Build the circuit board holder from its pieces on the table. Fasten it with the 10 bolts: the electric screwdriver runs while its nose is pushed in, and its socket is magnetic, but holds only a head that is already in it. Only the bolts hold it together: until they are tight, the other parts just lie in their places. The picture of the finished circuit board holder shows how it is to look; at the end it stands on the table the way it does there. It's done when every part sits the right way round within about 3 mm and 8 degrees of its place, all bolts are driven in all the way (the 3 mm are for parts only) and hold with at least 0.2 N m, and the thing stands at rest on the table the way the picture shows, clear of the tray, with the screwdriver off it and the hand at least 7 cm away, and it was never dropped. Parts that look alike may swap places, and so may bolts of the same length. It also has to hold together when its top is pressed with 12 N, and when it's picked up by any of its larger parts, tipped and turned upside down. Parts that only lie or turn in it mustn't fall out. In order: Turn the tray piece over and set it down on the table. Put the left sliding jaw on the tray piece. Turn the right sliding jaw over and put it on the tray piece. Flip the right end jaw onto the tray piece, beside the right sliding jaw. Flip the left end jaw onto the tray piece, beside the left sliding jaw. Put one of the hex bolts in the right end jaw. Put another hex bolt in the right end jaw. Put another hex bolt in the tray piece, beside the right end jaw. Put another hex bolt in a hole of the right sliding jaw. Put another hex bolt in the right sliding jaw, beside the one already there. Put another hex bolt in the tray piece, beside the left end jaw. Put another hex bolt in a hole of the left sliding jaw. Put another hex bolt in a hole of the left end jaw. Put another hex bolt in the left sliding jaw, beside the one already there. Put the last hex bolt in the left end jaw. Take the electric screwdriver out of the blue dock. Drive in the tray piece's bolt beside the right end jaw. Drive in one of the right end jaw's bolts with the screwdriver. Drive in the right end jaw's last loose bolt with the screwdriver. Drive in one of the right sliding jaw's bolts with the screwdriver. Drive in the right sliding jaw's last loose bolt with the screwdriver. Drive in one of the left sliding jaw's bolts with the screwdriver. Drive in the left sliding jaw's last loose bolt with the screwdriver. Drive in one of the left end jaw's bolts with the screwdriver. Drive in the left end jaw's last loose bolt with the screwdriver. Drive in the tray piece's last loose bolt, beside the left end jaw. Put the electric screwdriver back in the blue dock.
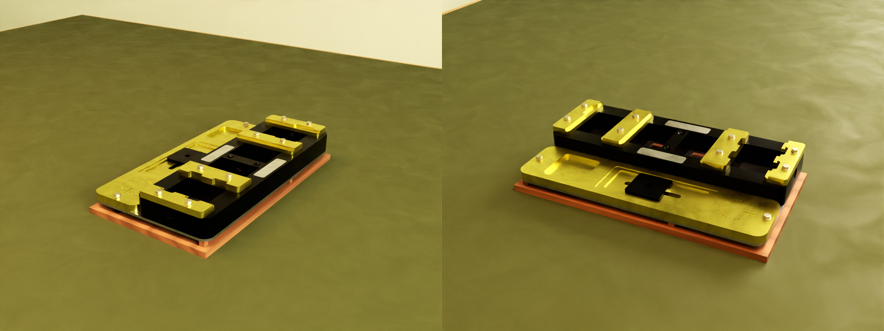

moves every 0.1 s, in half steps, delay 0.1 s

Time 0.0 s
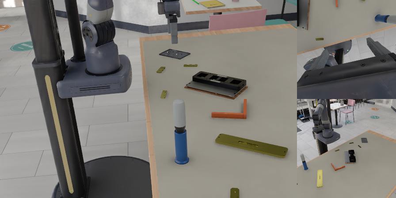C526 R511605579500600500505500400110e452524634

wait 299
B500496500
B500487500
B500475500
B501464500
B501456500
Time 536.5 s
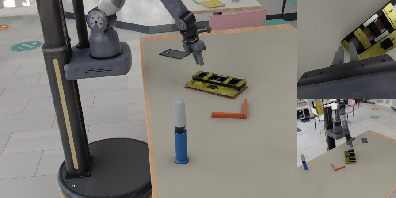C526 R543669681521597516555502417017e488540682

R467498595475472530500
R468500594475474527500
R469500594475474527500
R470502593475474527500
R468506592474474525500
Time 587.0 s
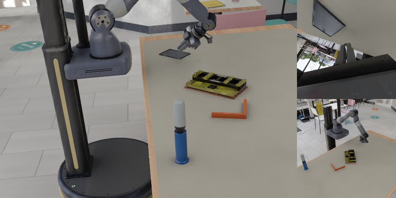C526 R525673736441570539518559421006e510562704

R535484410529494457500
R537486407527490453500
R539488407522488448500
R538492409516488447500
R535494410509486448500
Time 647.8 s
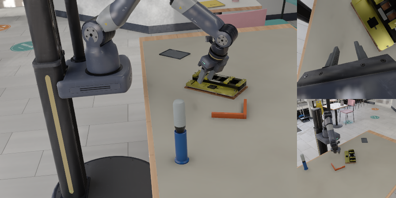C526 R540660609471589535583505556053e497552616

R471454413488528498500
R472456411485530499500
R471458413485530499500
R471458413485530499500
R468458409485530499500
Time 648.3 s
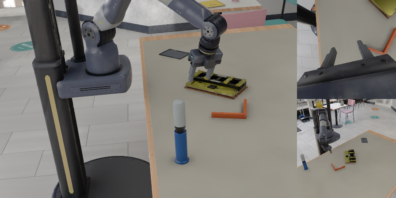C526 R532648584482594530595509530062e485546609

R468460409486530497500
R470462410486530497500
R470462410485530499500
R471464408485530499500
R471466408485530499500
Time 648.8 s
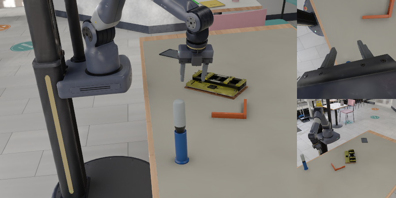C526 R524637559492598520600509499062e477544602

R469466407485530499500
R467468407486530497500
R470472406486528497500
R472476407485528499500
R472484411485528499500
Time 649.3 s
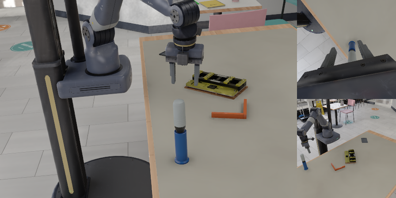C526 R516629533498600508596505471062e472547594

R474492424488524498500
R478504446492518498500
R489512469494510499500
R495514488496504500500
R500510500
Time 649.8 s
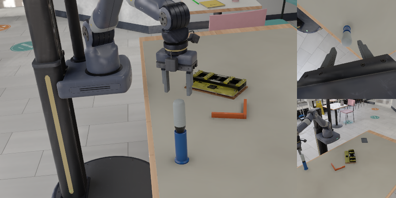C526 R511629517500600500589500455062e470552588

hold
hold
hold
R499498502
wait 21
R500504504
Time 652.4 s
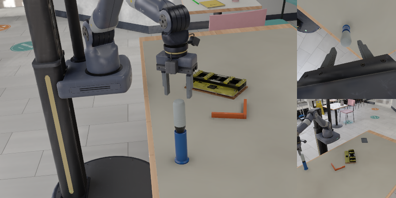C526 R511630517500600500589500454062e470552588

R501516507
R501530507
R498546504
R499556502
R499558502
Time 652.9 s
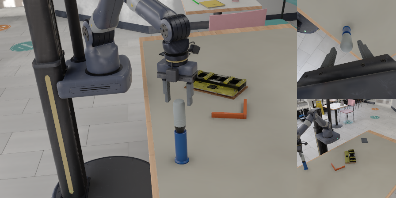C526 R511640518500600500589500455062e472554587

R501550503
R499542502
R499532502
R499520502
R499512502
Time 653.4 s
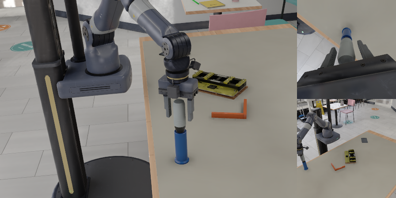C526 R511651518500600500589500455062e473557584

R500504500
hold
R499498502
R499500502500500500460
R499498502500500500460
R499498502500500500460
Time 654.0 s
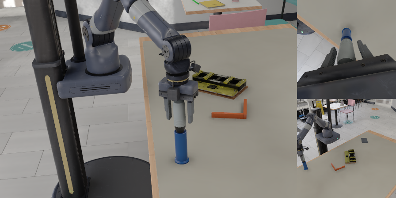C526 R512652518500600500589500455052e473558584

R499498502500500500460
R499498502500500500461
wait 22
R499496502
R499486502
R499468502
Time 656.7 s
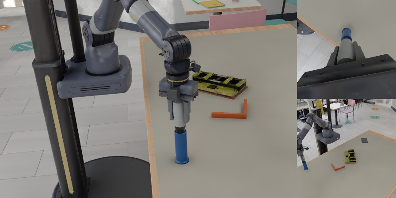C526 R512652518500600500589500455038e473558584

R500436500
R499412502
R499398502
R502398505
R510402516
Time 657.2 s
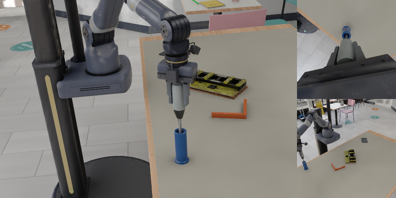C526 R512632518500600500589500454038e470551589

R520418535
R535452563
R546482585
R553496595
R553502595
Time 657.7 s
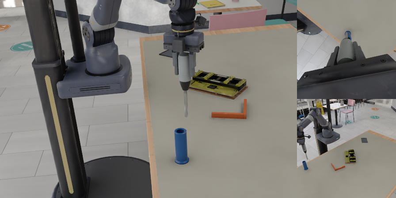C526 R521618533499600500589500454038e472542601

R550506591
R552506592
R553508593
R551510589
R552512592
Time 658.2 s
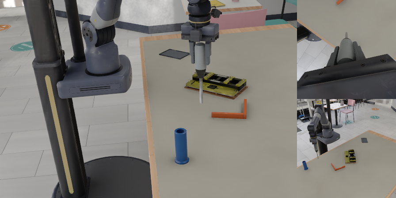C526 R535621558499600500589500454038e476537613

R553512590
R552514592
R550516591
R550516591
R549518593
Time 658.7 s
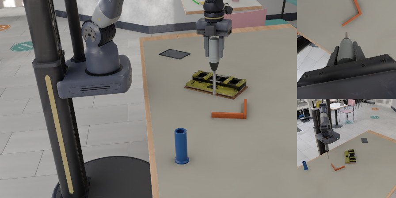C526 R550626583500600499589500455038e482537623

R551518594
R550518591
R551518589
R550522586
R552526587
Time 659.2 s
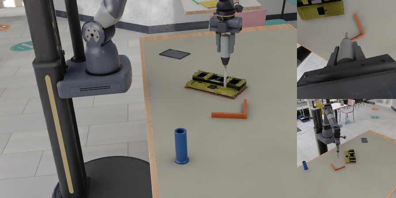C526 R564632609500600500589500455038e491541632

R548526581
R540528570
R530528556
R518524534
R509518518
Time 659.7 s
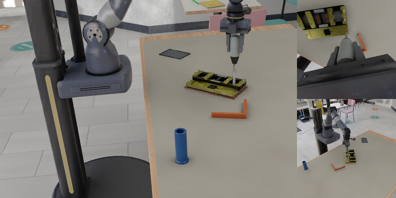C526 R575641628500600500589500455038e499547639

R504512506
R499506502
R498502499
hold
hold
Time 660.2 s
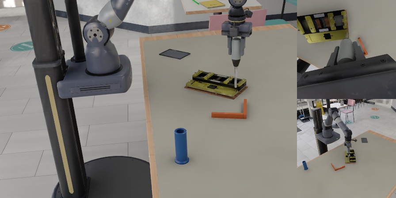C526 R576644629500600500589500455038e501548639

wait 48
R496498498
R496500495
R493500492
R493498492
R493498492
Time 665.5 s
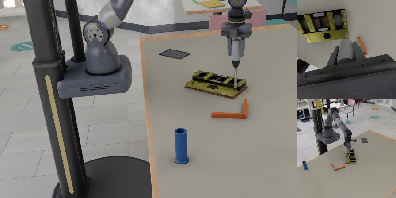C526 R575644628500600500589500455038e500548638

R495498493
R497500496
R498500499
R497500501
R496500500
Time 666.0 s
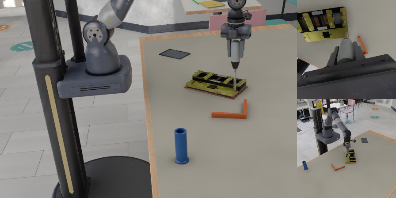C526 R575645627500600500589500455038e500548638

hold
R498498499
hold
R498498499
R498500499
R498504499
R498506499
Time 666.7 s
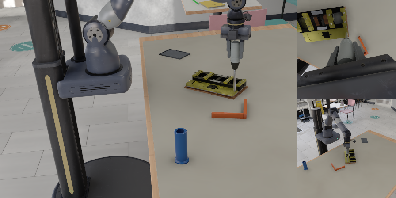C526 R575646627500600500589500455038e501548638

R498510499
R498512499
R498512499
hold
hold
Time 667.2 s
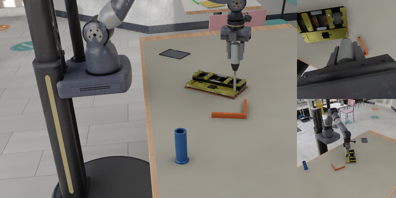C526 R575647627500600500589500455038e501549638

hold
R497508501
hold
hold
hold
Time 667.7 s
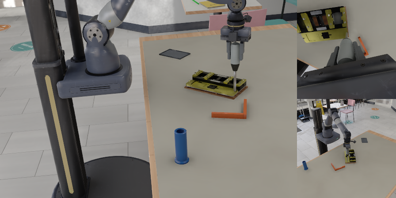C526 R575648627500600500589500455038e501549638

hold
hold
hold
R498508499
hold
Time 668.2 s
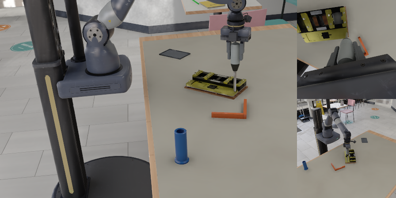C526 R575648627500600500589500455038e501549638

hold
hold
hold
hold
hold
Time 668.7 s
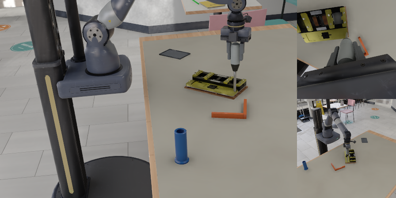C526 R575648627500600500589500455038e501549638

hold
hold
hold
R496508500
hold
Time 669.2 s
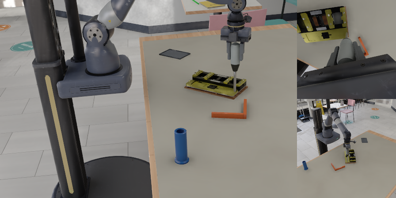C526 R575648627500600500589500455038e501549638

R498506499
hold
hold
hold
hold
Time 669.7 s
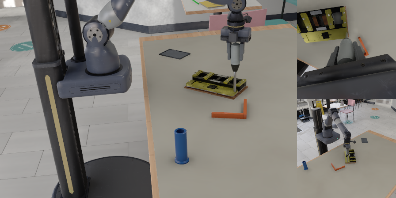C526 R575648627500600500589500455038e501549638

hold
R496508500
hold
hold
R498506499
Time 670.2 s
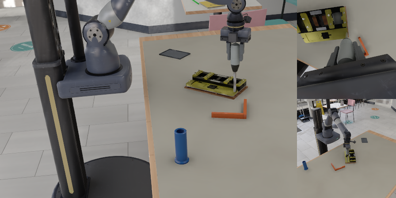C526 R575648627500600500589500455038e501549638

R498508499
hold
hold
hold
hold
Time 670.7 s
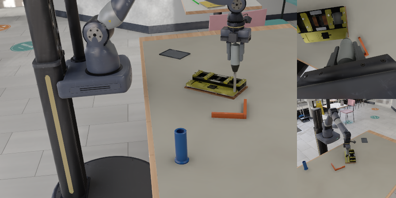C526 R575649627500600500589500455038e502549638

hold
hold
hold
hold
hold
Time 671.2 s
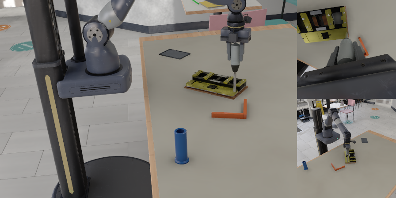C526 R575649627500600500589500455038e502549638

hold
hold
hold
hold
hold
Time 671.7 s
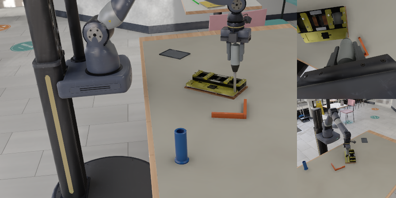C526 R575649627500600500589500455038e502549638

hold
hold
hold
hold
hold
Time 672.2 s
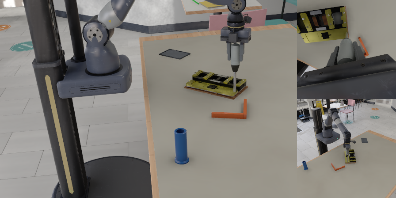C526 R575649627500600500589500455038e502549638

hold
hold
hold
hold
hold
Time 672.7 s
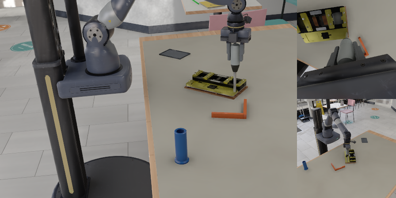C526 R575649627500600500589500455038e502549638

hold
R498502499
R498494499
R497478501
R500458504
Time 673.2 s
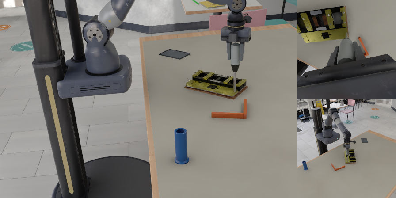C526 R575648627500600500589500455038e501549638

R510442516
R525446538
R534460551
R532480548
R521498533
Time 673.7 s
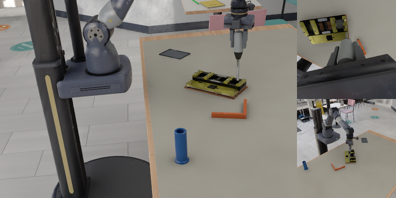C526 R581636636500600499589500455038e502549642

R511508517
R504512506
R500510500
hold
R498498499
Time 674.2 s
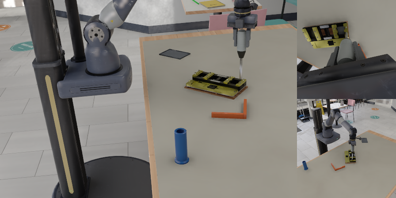C526 R584639639500600500589500455038e504551643

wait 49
R496496498
R495498497
R494498495
R495498493
R496498491
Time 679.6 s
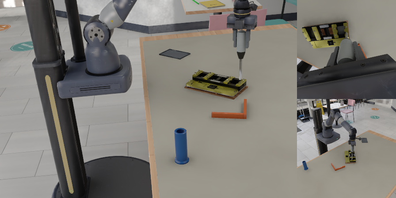C526 R583640639500600500589500455038e504551643

R495498493
R496500495
R497500496
R498500499
R498500499
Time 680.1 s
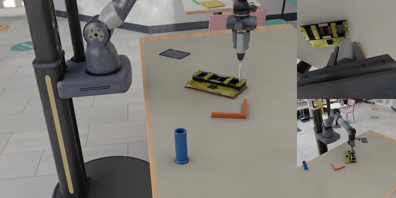C526 R582640637500600500589500455038e504551642

hold
R498500499
hold
R497498501
R497498501
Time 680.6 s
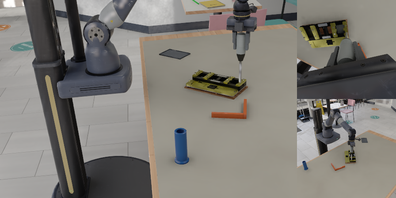C526 R583641637500600500589500455038e504551642

R498502499
R498504499
R498504499
R498506499
R498510499
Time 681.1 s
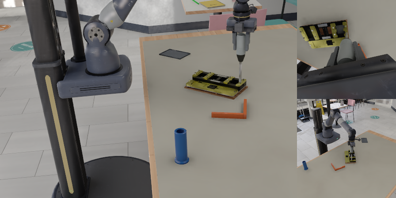C526 R583642637500600500589500455038e504552642

R498510499
hold
hold
hold
R496508498
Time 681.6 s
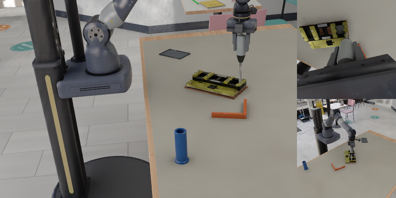C526 R583643637500600500589500455038e505552642

hold
hold
hold
hold
hold
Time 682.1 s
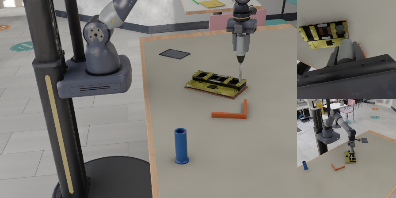C526 R583643637500600500589500455038e504552642

R497508501
hold
hold
hold
hold
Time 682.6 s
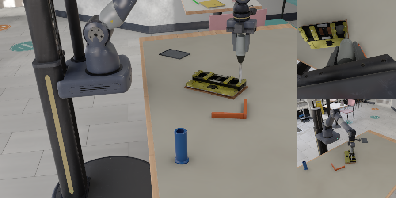C526 R583643638500600500589500455038e504552643

hold
R498508499
hold
hold
hold
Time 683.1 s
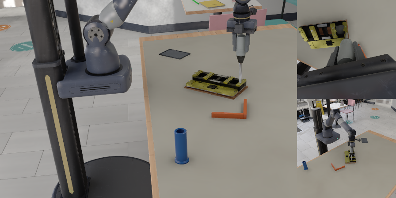C526 R583643637500600500589500455038e505552642

hold
hold
R498508499
hold
hold
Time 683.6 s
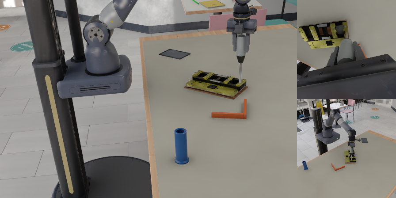C526 R583643637500600500589500455038e505552642

hold
hold
hold
R498508499
hold
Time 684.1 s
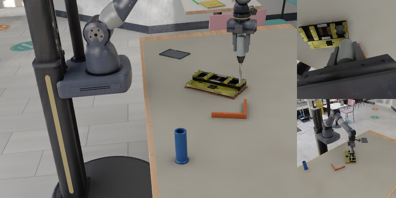C526 R583643637500600500589500455038e505552642

hold
hold
hold
hold
R498508499
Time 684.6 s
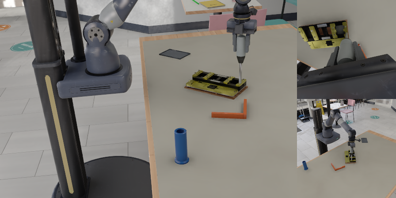C526 R583644637500600500589500455038e505552642

hold
hold
hold
R496508498
hold
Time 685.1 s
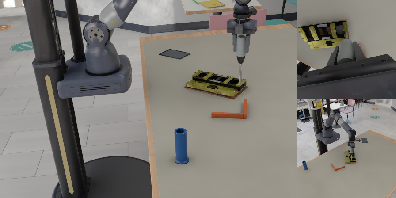C526 R583644637500600500589500455038e505552642

hold
hold
R498508499
hold
hold
